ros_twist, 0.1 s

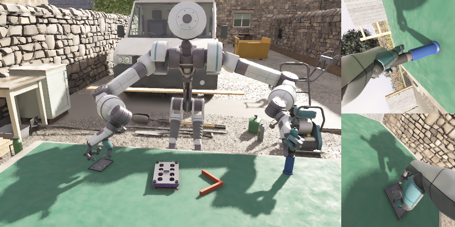R 832 -376 48, 2 -4 -100, 41 -91 4, 16, tips 24 33 133, 25 84 136, 9 54 92. L 757 612 154, 45 79 -41, -85 52 7, 0, tips 84 -118 98, 32 -72 115, 7 -58 97. Base. Camera 1922 125 689, -94 -12 -33, -13 99 0

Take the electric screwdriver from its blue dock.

right_twist: {linear: {x: 0.000, y: 0.000, z: 0.000}, angular: {x: 0.00, y: 0.00, z: 0.00}}
right_gripper: {position: 0.016}
right_thumb: {thumb_x: 0.000, thumb_y: 0.000, thumb_z: 0.000}
right_index: {index_x: 0.000, index_y: 0.000, index_z: 0.000}
right_middle: {middle_x: 0.000, middle_y: 0.000, middle_z: 0.000}
left_twist: {linear: {x: 0.006, y: 0.005, z: -0.001}, angular: {x: 0.00, y: 0.00, z: 0.00}}
left_gripper: {position: 0.000}
left_thumb: {thumb_x: 0.000, thumb_y: 0.000, thumb_z: 0.000}
left_index: {index_x: 0.000, index_y: 0.000, index_z: 0.000}
left_middle: {middle_x: 0.000, middle_y: 0.013, middle_z: -0.011}
cmd_vel: {linear: {x: 0.000, y: 0.000}, angular: {z: 0.00}}
